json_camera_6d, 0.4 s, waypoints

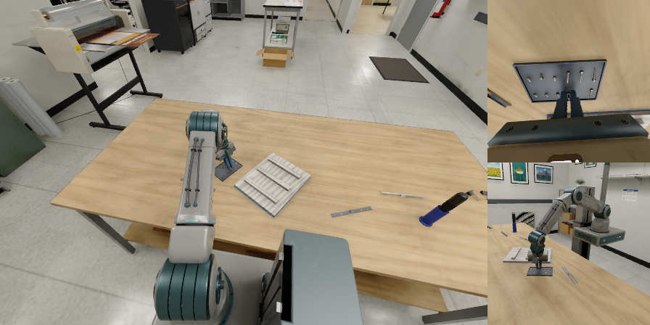R -73 19 1029, 26 81 53, 65 -55 52, 6. Base. Head -80 47. Camera 788, 0 -68 -73
{"arm": {"position": [-0.073, 0.019, 1.029], "rotation": [-0.713, -0.213, 0.667, 0.652, -0.550, 0.522], "gripper": 0.006}, "base": [0.000, 0.000, 0.000], "head": [-1.395, 0.816]}

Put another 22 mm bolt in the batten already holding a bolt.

{"arm": {"position": [-0.059, -0.001, 1.006], "rotation": [-0.678, -0.386, 0.625, 0.718, -0.529, 0.452], "gripper": 0.000}, "base": [0.000, 0.000, 0.000], "head": [-1.395, 0.816]}
